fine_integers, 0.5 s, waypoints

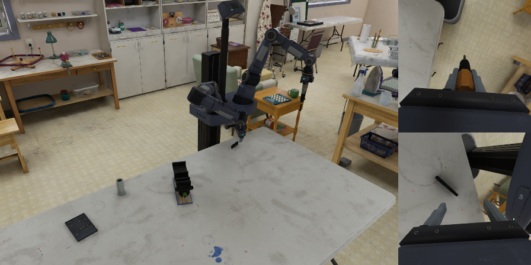R 319 -140 88, -42 36 -83, -81 26 52, 86. L 402 399 303, -1 0 -100, -25 97 0, 28. Base. Camera 1535 -1383 1081, -69 52 -50, 60 80 1
31856,-14012,8793,16232,-23665,-8424,8642,40159,39913,30255,3972,-31109,-66,2810,0,0,0

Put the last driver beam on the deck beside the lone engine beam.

32318,-15197,8348,8415,-23958,-3719,8642,40162,39907,30367,3969,-31107,-60,0,0,-1,0
